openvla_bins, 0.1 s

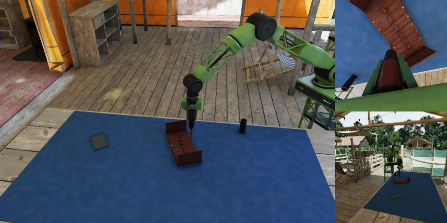R 144 47 1551, 3 83 56, -98 -8 17, 34. Base. Camera 1097, -3 -83 -56

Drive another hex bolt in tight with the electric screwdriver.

129 129 125 128 128 128 3 128 128 128
